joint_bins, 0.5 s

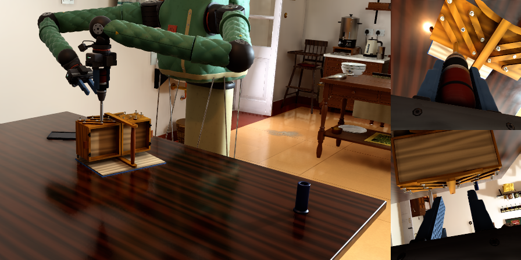R joints 79 53 -99 117 -71 27 140, 673 -46 238, 8 83 -56, -99 10 0, 33. L joints 75 40 -73 101 80 -99 149, 797 154 306, 0 0 -100, -100 0 0, 35. Torso joints 757. Camera 1955 1449 631, -78 -57 -27, -60 80 5

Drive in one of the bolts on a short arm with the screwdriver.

128 128 128 128 128 128 128 77 128 128 128 128 127 128 128 59 128
